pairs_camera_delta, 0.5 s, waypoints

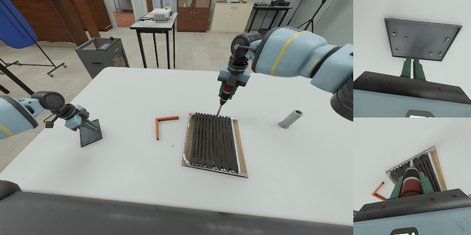R 229 -105 552, -2 67 74, 91 32 -27, 37. L -421 52 600, 24 55 80, -38 -70 60, 8. Base. Head 5 50. Camera 527, 0 -65 -76

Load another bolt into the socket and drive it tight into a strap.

R: position x=+0 y=-5 z=-6 grip=-12 | L: position x=+0 y=+1 z=+0 rotation rx=-0.1 ry=-0.2 rz=+0.0 grip=+1 | base forward=+0 left=+0 turn_left=+0.0
